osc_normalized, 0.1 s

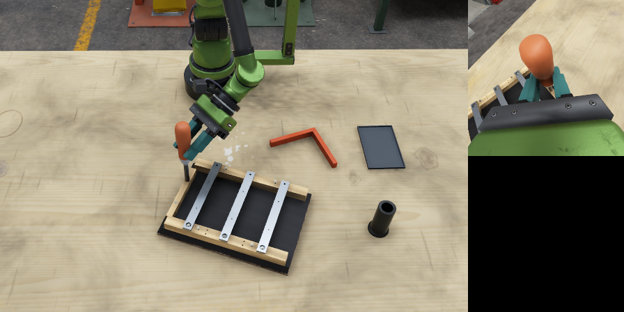R 381 -51 149, 51 -65 -56, -79 -62 0, 29. Camera 1101 52 983, -64 1 -77, 1 100 0

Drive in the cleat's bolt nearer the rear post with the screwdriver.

[0.000, 0.000, 0.000, 0.000, 0.000, 0.000, 1.00]
